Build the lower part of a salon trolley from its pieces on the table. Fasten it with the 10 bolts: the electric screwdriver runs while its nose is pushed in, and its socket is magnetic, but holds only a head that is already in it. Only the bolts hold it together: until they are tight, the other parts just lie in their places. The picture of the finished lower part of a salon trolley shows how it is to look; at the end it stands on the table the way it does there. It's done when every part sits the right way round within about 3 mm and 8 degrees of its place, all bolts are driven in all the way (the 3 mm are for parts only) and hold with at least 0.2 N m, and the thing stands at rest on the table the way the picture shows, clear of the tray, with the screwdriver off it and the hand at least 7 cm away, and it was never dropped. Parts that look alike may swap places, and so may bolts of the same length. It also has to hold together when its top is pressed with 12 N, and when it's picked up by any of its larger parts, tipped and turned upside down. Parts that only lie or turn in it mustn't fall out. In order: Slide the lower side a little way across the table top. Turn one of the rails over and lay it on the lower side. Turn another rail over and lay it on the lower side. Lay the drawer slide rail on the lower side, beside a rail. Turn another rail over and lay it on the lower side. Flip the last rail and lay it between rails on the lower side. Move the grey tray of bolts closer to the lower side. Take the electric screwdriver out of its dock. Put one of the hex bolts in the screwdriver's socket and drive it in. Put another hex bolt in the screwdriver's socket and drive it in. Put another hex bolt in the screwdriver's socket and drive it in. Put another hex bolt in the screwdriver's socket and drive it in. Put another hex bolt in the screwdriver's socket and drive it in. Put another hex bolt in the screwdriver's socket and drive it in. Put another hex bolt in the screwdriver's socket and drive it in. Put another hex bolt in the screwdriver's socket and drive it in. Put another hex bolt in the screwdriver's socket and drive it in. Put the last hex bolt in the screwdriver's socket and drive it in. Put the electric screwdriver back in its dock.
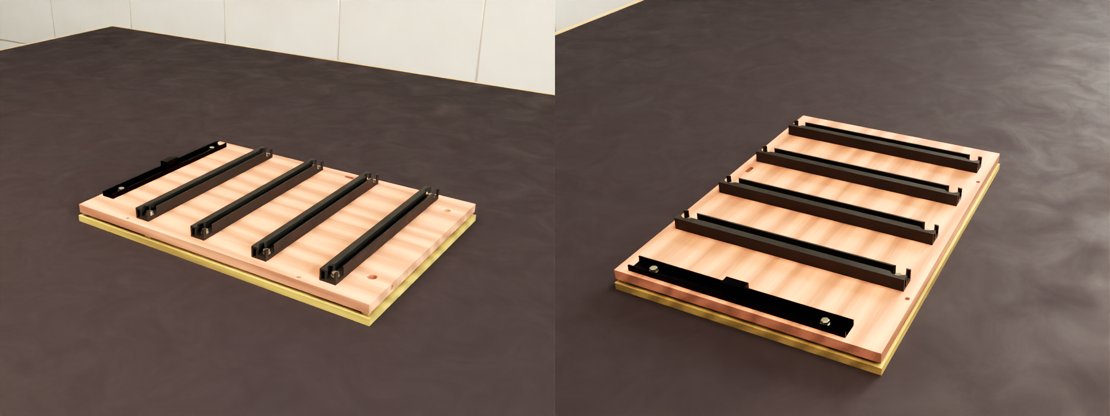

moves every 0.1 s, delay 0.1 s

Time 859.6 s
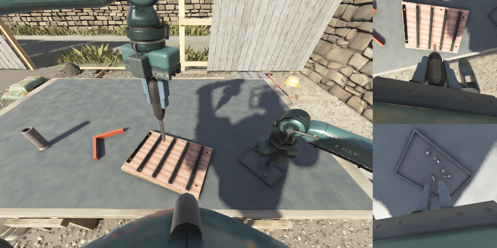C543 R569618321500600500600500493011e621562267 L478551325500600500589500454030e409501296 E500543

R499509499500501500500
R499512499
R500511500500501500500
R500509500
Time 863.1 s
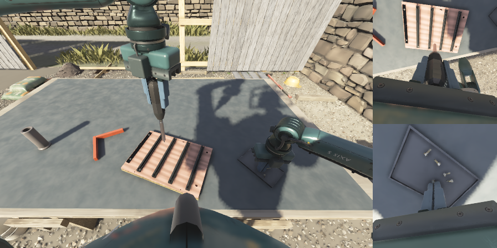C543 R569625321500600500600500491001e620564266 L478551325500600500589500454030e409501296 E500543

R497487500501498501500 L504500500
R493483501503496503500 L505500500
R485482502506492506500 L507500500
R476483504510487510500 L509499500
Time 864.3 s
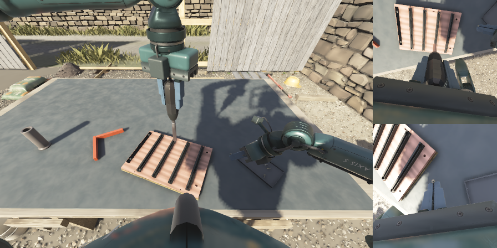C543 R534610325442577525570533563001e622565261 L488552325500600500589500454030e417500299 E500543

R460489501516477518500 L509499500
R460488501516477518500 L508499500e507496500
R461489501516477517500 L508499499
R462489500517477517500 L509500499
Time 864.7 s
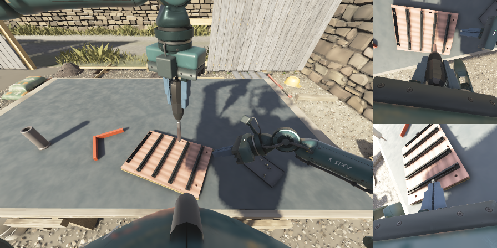C543 R517605325418554517537529588001e617572265 L492551325500600500589500454030e421499300 E500543

R462489499517477517500 L509501500
R463488498517477517500 L508501501
R466488498515479516500 L506504500
R471490498513482514500 L505508500
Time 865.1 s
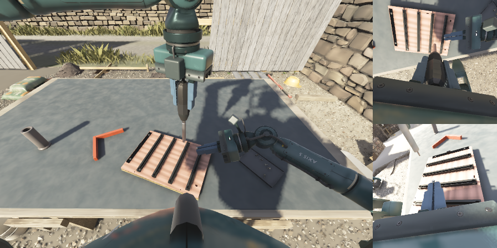C543 R504600325406533500505514599001e609582269 L495552325500600500589500454030e423499300 E500543

R479493499510487510500 L503512499
R487496499507492507500 L501513499
R494498499 L500510500
R498500499501498501500 L499506500
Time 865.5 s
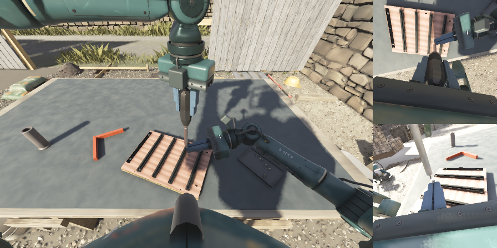C543 R496598325403520488488501599001e598590274 L496557324500600500589500454030e424501302 E500543

L500503500
hold
R500497500
hold
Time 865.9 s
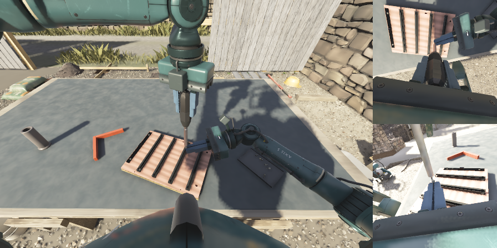C543 R496598324403521487487500599001e597590274 L496558325500600500589500454030e424502302 E500543

hold
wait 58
L500503500
L501504501
L501505501
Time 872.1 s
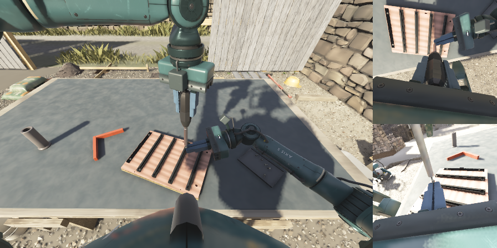C543 R496598325403521487487500599001e597590275 L496558325500600500589500454030e424502302 E500543

L501506501
L500507500
L500507499500499500500
L500507500500494500500
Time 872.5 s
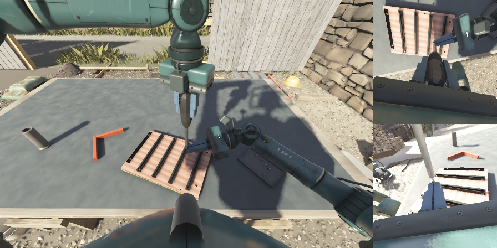C543 R496598324403521487487500599001e597590274 L496559325500600500589500454030e424502302 E500543

L500507499500488500500
L499506499500484501500e502496498
L499506499500485501500
L500505499500497500500
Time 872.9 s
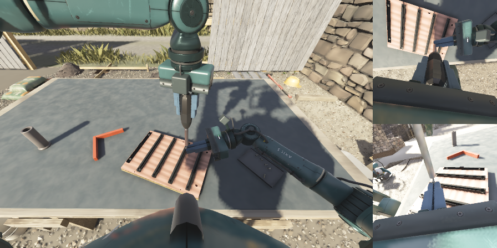C543 R496599324403522487487500599001e598590274 L496560325500600501596500471030e424501302 E500543

L500506499499510500500
L499506499499518501500
L500505498499520501500
L500504498499520500500e500504502
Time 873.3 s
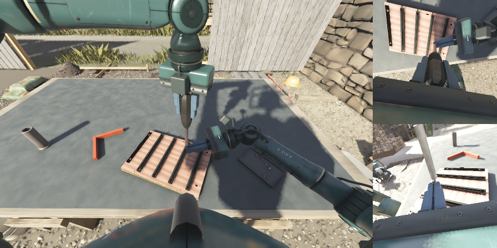C543 R496598324403521487486500599001e597590275 L496560325500600502589501455030e424502303 E500543

L500504498498520500500
L500504498498519500500
L501504498498520500500
L501504498498520499500
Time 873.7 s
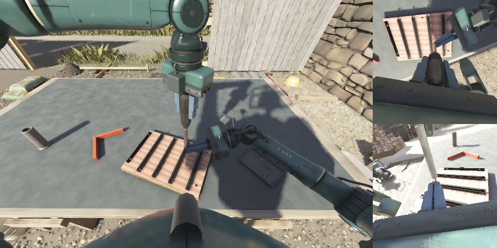C543 R496598324403521487486500599001e598590275 L496560325499600502576502435030e424503303 E500543

L501504497498520499500
L501504497499520498500
R499498500 L502504498499520498500e498506503
L502504498498520499500
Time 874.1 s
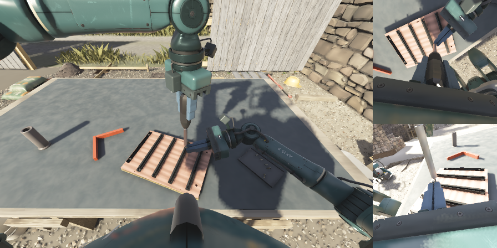C543 R496598324403521487487500599001e598590275 L496560325499600502552502415030e424506304 E500543

L502504498498520499500
L502504498498520498500
L501504498498520498500
L501504498499520498500
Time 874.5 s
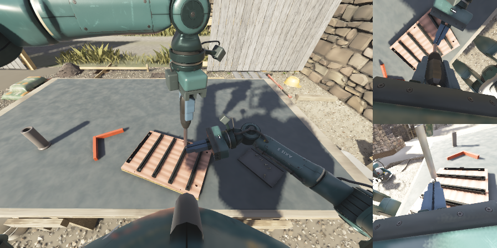C543 R496598324403521487486500599001e598590275 L496560325499600501530501405030e424507305 E500543

L502504497499519498500e498505501
L502504498498507498500
R499498500 L501504498498494499500
L501504498498491499500
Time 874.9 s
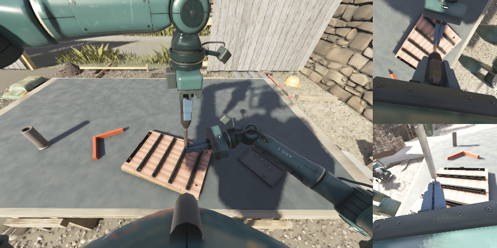C543 R496598324403521487486501599001e598590275 L496560325499600501516501401030e424508305 E500543

hold
hold
hold
hold
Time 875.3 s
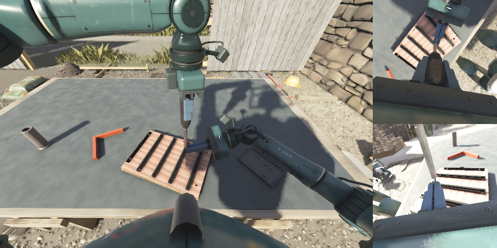C543 R496598324403521487486500599001e598590275 L496560325499600501520501402030e424508305 E500543

hold
hold
hold
hold
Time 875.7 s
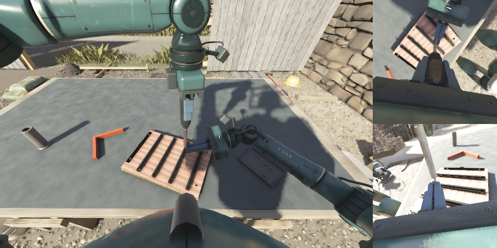C543 R496598324403521487486500599001e598590275 L496560325499600501520501402030e424508305 E500543

hold
hold
hold
hold
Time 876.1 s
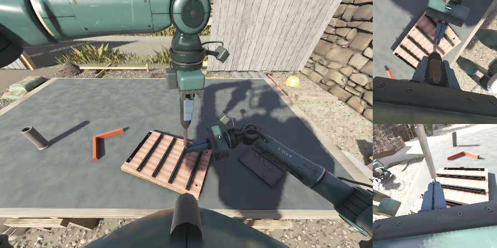C543 R496598324403521487486500599001e598590275 L496560325499600501520501402030e424508305 E500543

hold
hold
hold
hold
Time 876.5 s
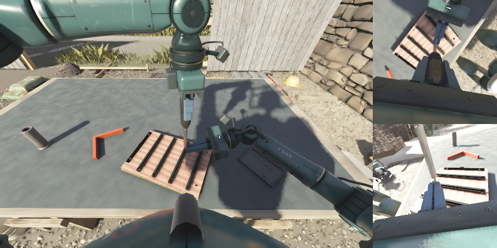C543 R496598324403521487486500599001e598590275 L496560325499600501520501402030e424508305 E500543

hold
hold
hold
hold
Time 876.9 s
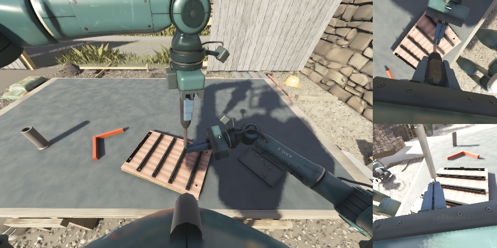C543 R496598324403521487486500599001e598590275 L496560325499600501520501402030e424508305 E500543

hold
hold
hold
hold
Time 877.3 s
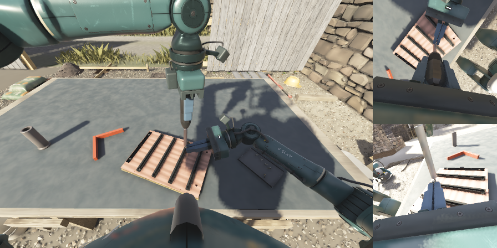C543 R496598324403521487486500599001e598590275 L496560325499600501520501402030e424508305 E500543

hold
hold
hold
hold
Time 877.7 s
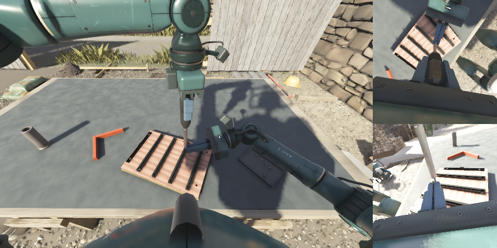C543 R496598324403521487487500599001e598590275 L496560325499600501520501402030e424508305 E500543

hold
hold
hold
hold
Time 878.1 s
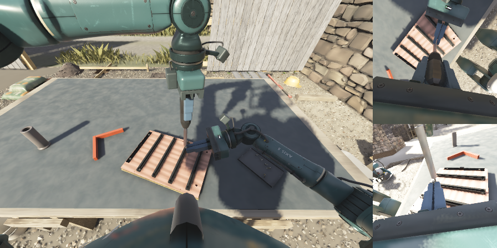C543 R496598324403521487486500599001e598590275 L496560325499600501520501402030e424508305 E500543

hold
hold
hold
hold
